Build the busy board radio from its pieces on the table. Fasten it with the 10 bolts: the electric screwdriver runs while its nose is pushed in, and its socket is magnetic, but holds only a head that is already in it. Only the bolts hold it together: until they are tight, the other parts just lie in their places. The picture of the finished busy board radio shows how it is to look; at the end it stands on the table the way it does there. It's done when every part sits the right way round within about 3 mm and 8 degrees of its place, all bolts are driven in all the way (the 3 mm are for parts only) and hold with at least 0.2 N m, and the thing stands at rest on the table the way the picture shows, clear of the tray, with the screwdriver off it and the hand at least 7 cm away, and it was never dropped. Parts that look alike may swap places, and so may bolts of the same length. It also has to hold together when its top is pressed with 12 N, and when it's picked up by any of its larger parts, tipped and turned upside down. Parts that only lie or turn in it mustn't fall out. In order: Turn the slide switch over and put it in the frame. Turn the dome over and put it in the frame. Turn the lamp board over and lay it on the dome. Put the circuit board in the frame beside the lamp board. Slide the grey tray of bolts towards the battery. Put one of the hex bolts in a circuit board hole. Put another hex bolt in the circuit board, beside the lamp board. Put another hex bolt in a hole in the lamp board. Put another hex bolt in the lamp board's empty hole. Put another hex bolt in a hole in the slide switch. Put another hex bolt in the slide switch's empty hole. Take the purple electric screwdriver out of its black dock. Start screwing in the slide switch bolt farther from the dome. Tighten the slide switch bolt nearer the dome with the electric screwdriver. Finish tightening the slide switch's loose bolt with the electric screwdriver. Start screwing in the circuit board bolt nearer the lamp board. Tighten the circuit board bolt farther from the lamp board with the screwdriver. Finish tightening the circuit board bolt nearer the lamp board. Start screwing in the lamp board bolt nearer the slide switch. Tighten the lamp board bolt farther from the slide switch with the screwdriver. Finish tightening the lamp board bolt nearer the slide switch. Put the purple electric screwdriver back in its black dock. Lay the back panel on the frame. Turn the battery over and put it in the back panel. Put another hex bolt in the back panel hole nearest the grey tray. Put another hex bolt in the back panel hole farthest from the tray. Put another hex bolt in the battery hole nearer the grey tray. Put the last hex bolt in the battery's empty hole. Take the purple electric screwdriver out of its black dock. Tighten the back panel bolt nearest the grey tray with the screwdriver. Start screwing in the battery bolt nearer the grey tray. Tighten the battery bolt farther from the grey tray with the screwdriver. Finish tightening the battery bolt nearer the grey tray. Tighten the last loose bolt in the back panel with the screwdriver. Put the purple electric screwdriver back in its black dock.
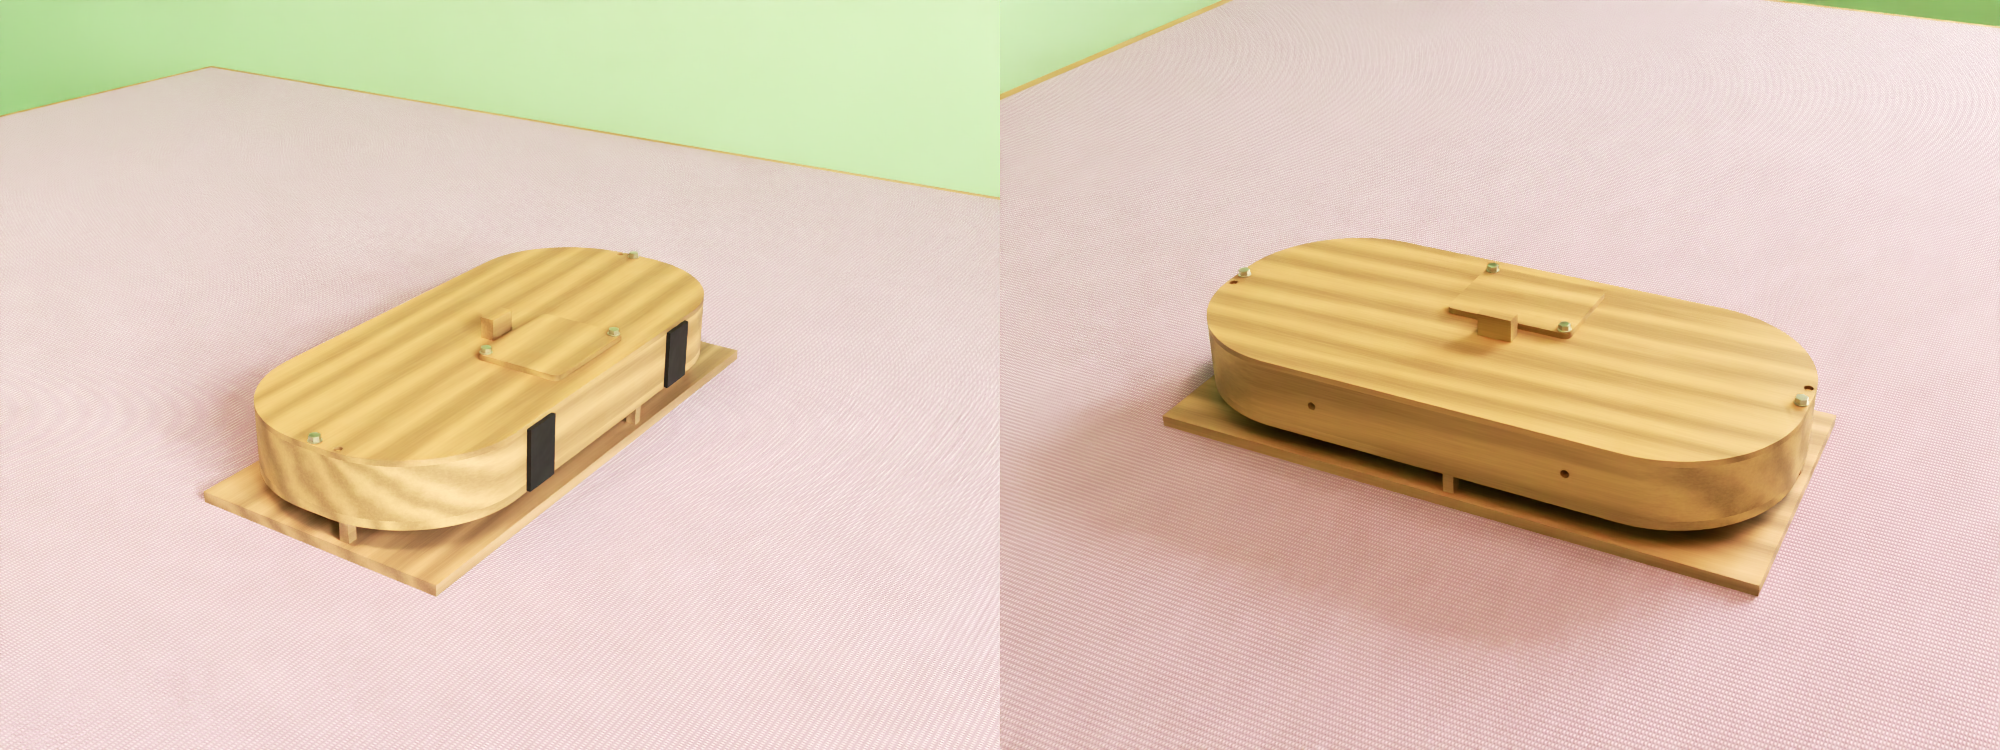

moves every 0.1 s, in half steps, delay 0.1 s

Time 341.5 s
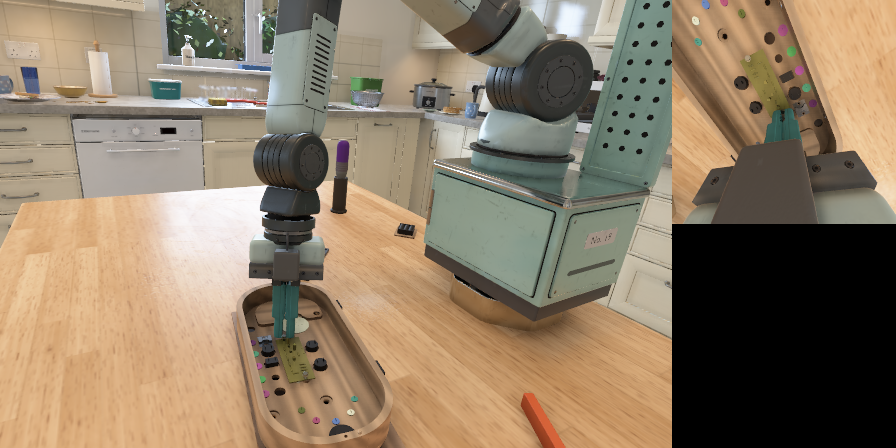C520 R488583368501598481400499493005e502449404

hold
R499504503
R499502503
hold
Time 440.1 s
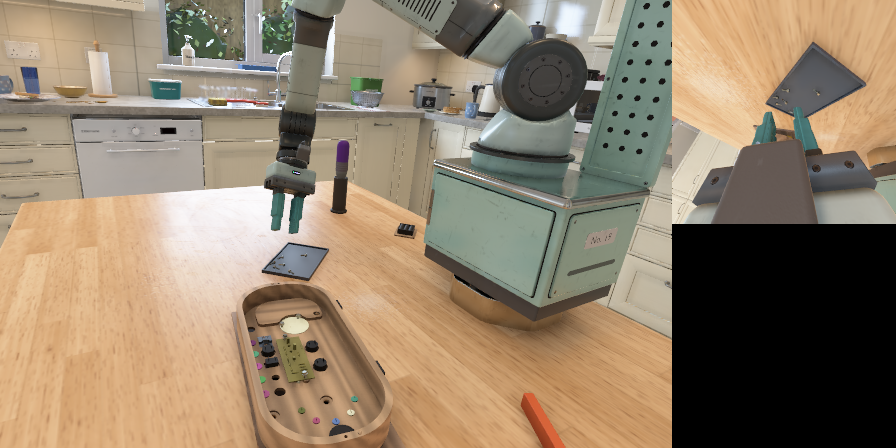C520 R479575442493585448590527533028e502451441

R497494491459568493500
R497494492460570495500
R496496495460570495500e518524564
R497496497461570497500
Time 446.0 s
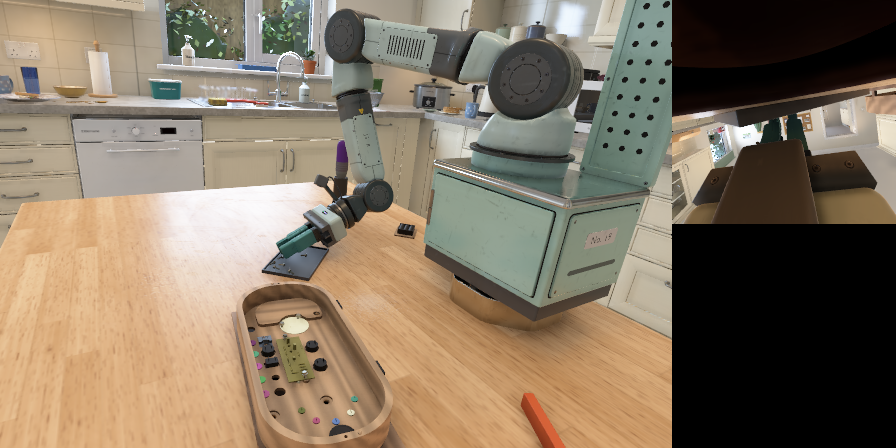C520 R478586441420543459545500411012e510481478

hold
R500502500
R501502502
R501504502
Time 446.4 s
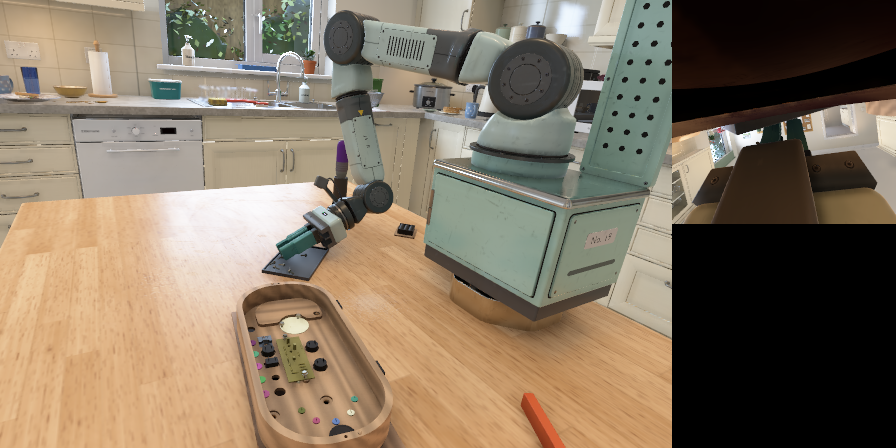C520 R478586441420543459545500411012e510482478

R500506500
hold
R500500500
hold
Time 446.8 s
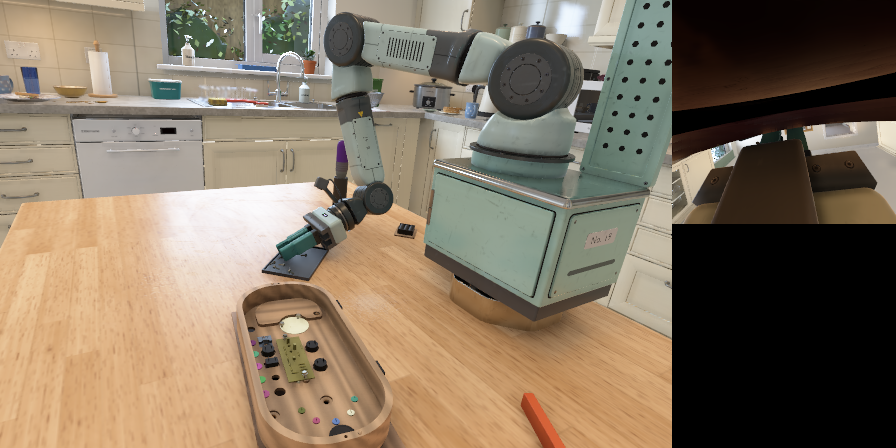C520 R478587441420543459545500411012e510482478

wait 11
R500500500500500500497
hold
R500500500500500500497
R500500500500500500497
hold
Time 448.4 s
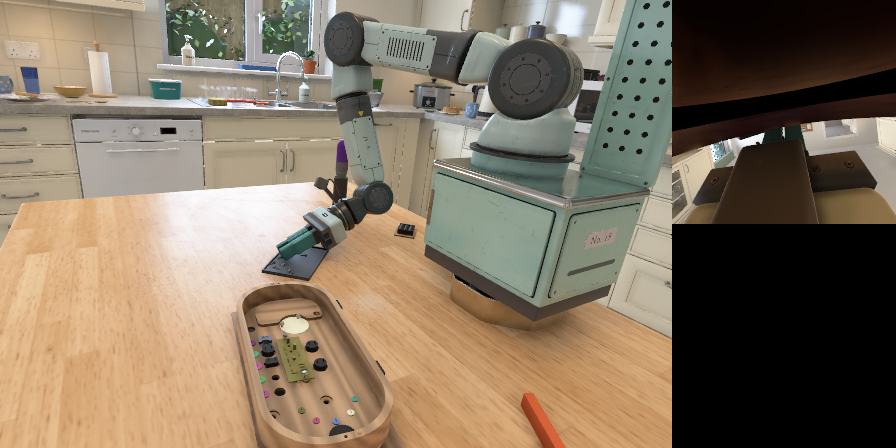C520 R478587441420543459545500411009e510482478

hold
hold
hold
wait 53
R499496498
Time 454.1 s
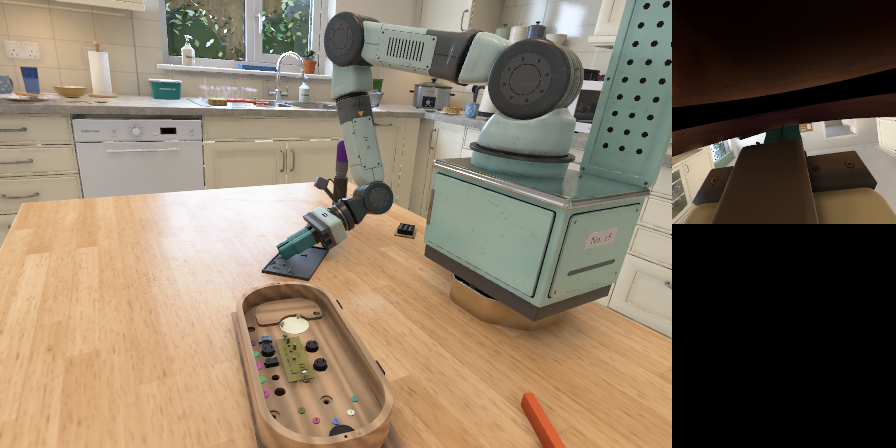C520 R478587441420543459545500411005e510482478

R499492498501500497500
R499488498507496489500
R502488499512494479500
R504492499519492464500
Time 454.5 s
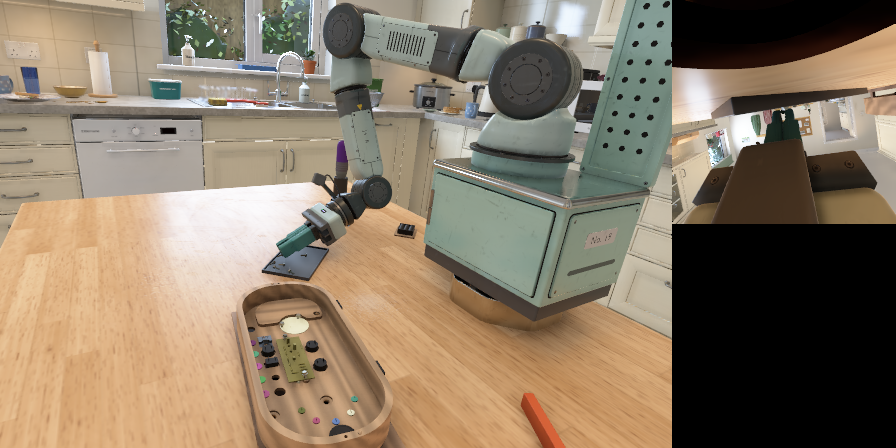C520 R478585441423548459547500412005e509479476

R506496498525490451500
R508498497531490438500
R508500499535492432500
R507500502535496439500
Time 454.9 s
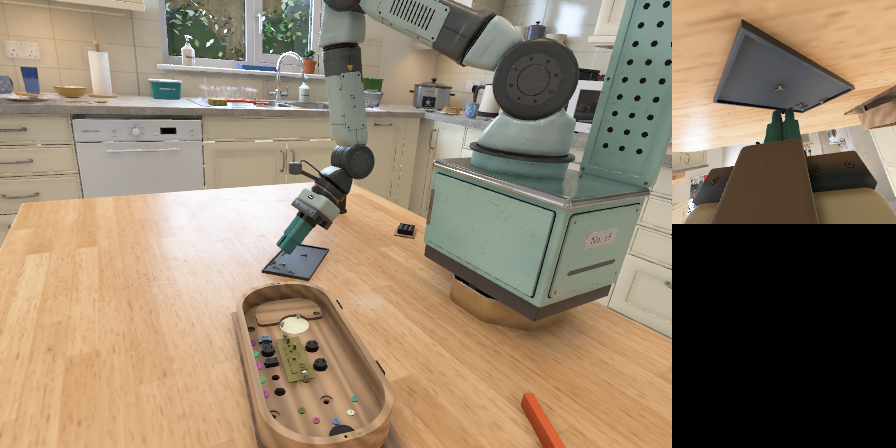C520 R479584440449579466552497415005e505459461

R508498504531500451500
R509498501525502457500
R507500502524502460500
R503498508524504466500e536514595
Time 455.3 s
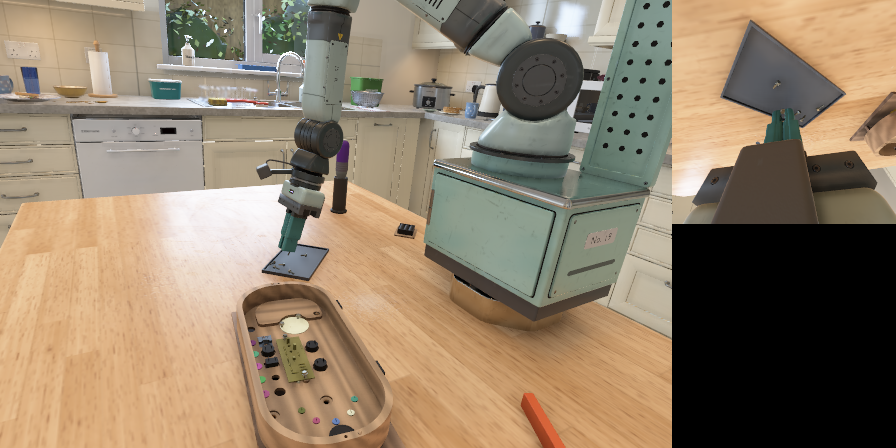C520 R481584440481597484551496414005e506447448

R499494509522504471500
R505496502519504470500
R507498502520504467500
R509504501520504467500
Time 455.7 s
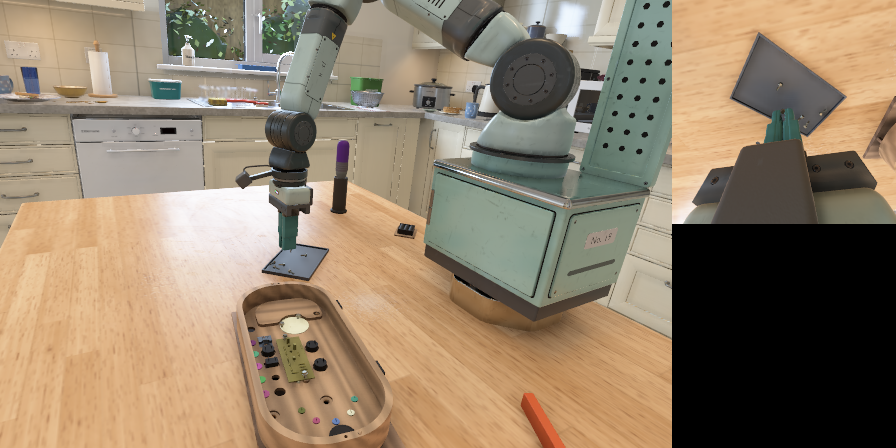C520 R482583442503600499548498412005e511451462

R507508502519504470500
R504510501514504480500
R503512501507502491500
R503512501
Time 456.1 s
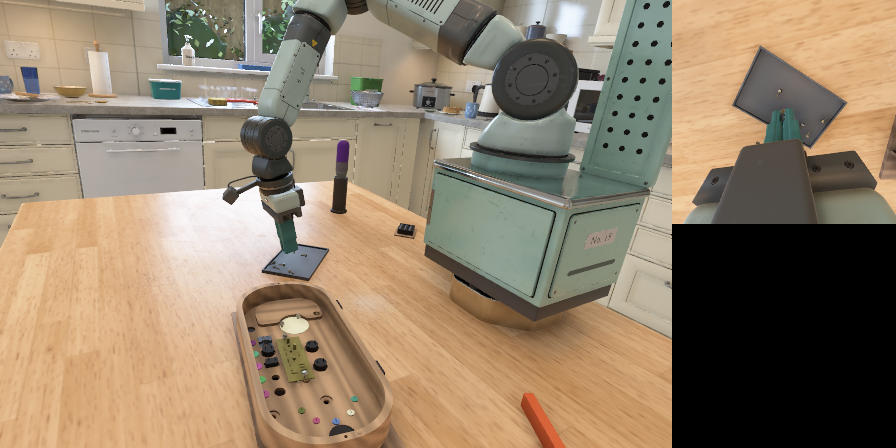C520 R483585442520597510545500411005e505457458

hold
R500504500
hold
hold
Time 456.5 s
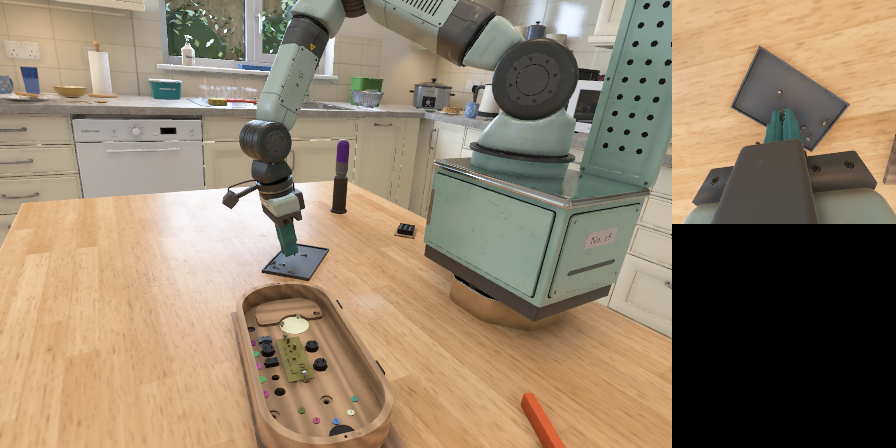C520 R483586442521597511546500411005e504458458

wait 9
R498504501
R499508503
hold
R498504501
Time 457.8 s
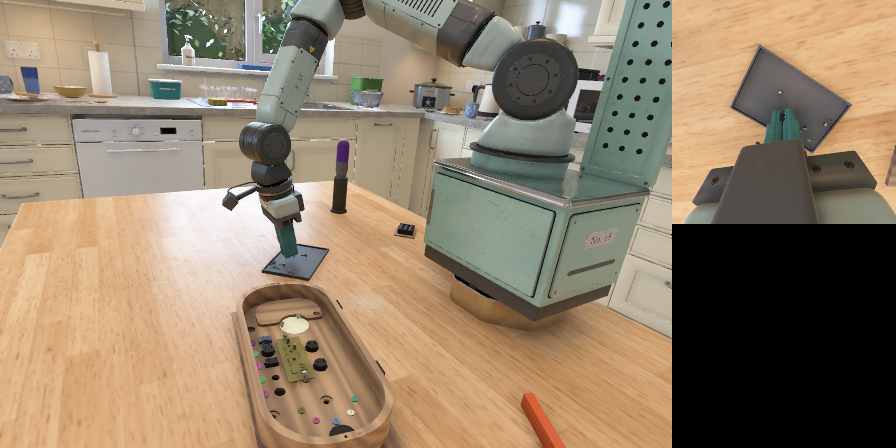C520 R483587442521597511546500411005e504459458

R498504501
R500504500
R500500500
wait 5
R500500500500500500515
hold
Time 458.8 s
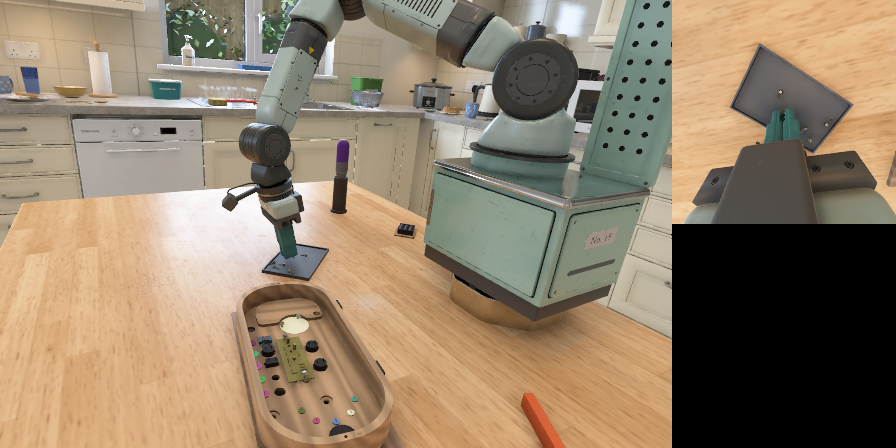C520 R482588442521597511546500411005e504459458

hold
hold
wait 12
R500500500496500508500
R500498500489500523500
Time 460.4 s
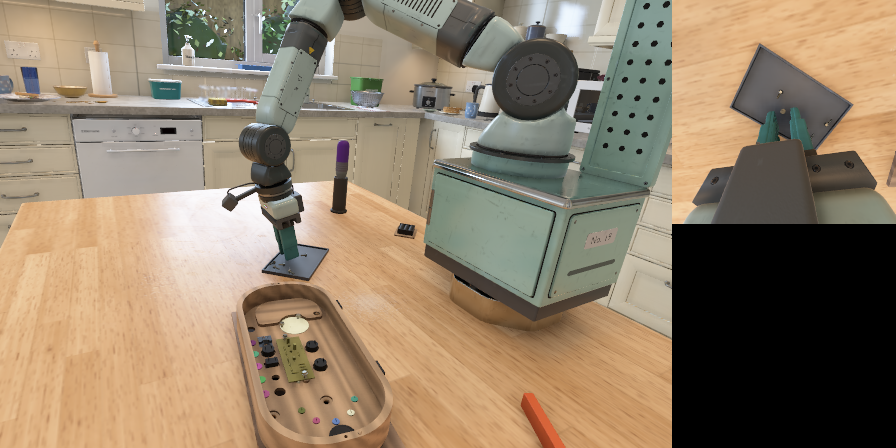C520 R482588442521597511546500411020e504459458

R498498501482500534500
R498498501481500536500
R502502499484500533500e492462437
R505500496485500524500
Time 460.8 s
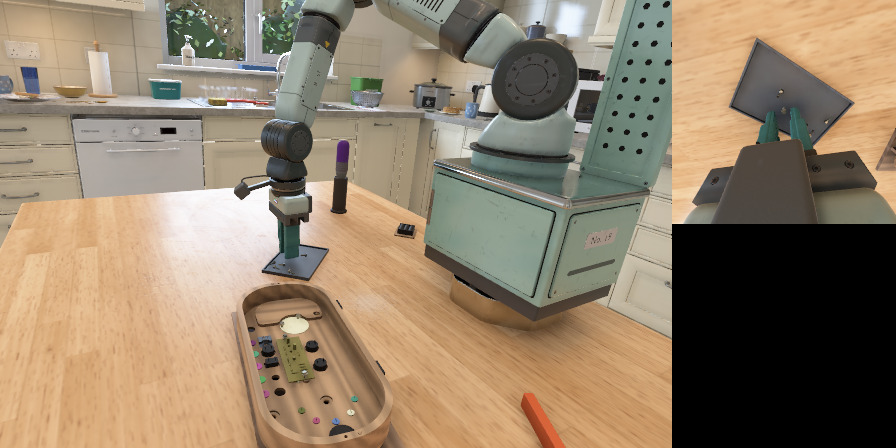C520 R482588442501600501545501411020e507453458

R506498494485500518500e456486341
R499492496487500522500e461506348
R492488501487500530500
R494492506486502533500
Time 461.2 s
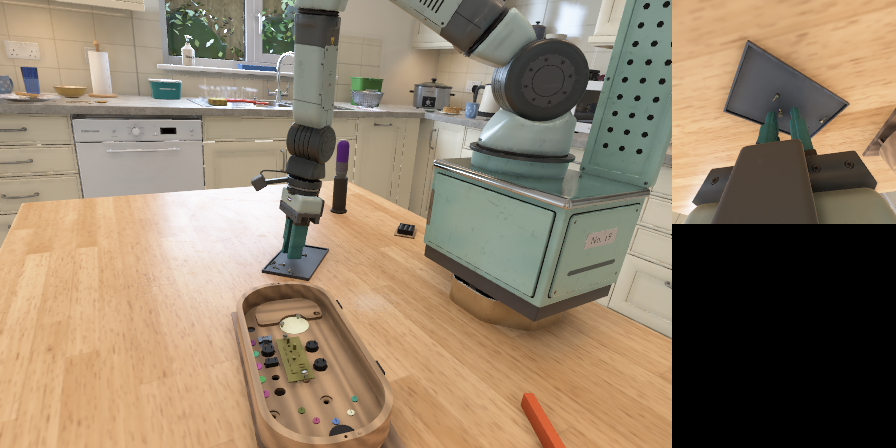C520 R483587441485598491546499411020e500450431

R497496503486500533500
R498494501487500530500
R500494500486500526500
R501496502486500526500
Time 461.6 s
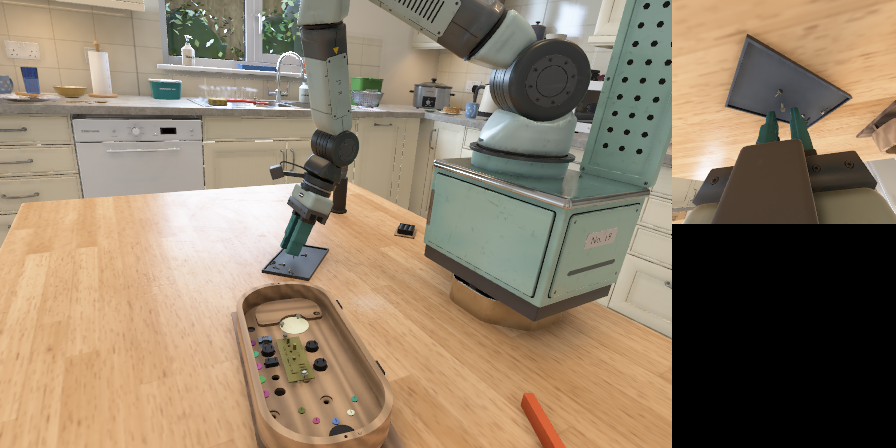C520 R482586442463591482545501411020e498454429

R500496500489500523500
R500496500491500516500
R499496498494500508500
hold
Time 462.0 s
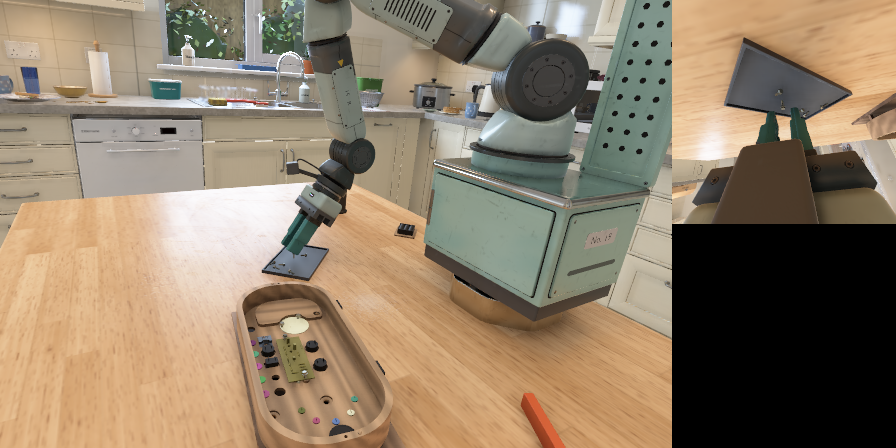C520 R482584442450583475545501411020e497458436

R500500500
hold
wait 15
R499502498500500500496
R499506498
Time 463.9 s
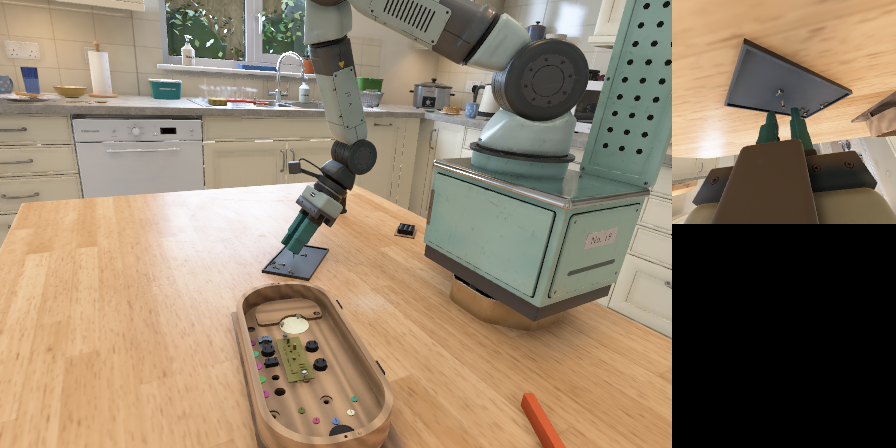C520 R482584442449582474545500411020e497459437

R499508496500500500496
R499504498500500500496
hold
hold
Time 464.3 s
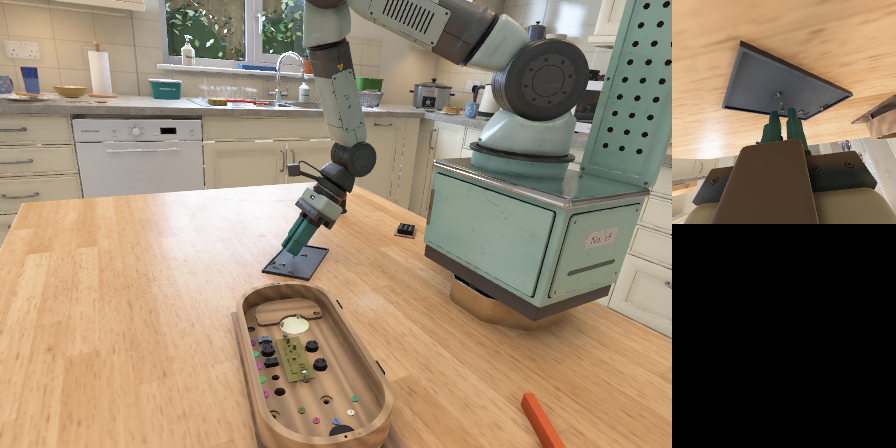C520 R482585442449582474545500411012e496460437

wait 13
R500500500500500500497
R500500500500500500497
R500500500500500500505
R500500500500500500505
R500500500500500500505
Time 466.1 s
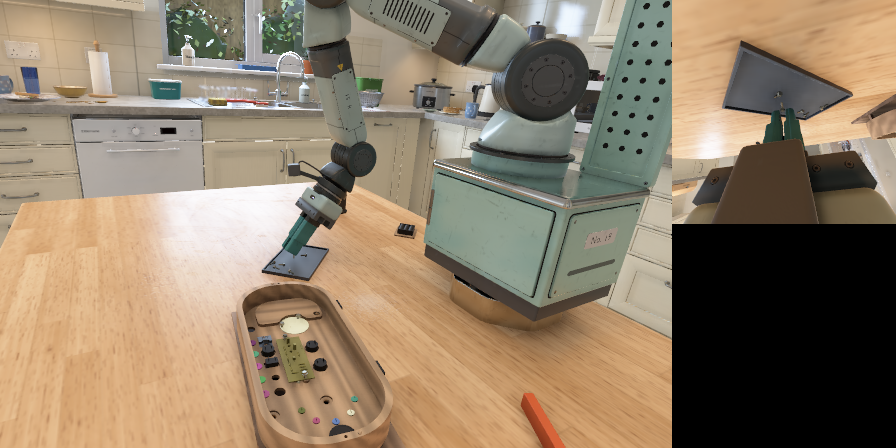C520 R482585442449582474545500411007e496460437

hold
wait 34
R500494500
R502486499
R501474491499496498500
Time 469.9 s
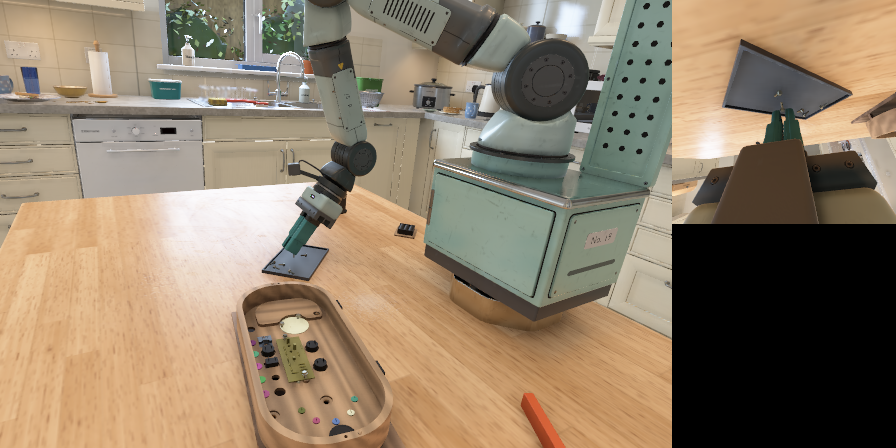C520 R482585442449582474545500411006e496459437

R501464480497490497500
R499456460494478496500
R498454441492468494500
R498456422490458491500
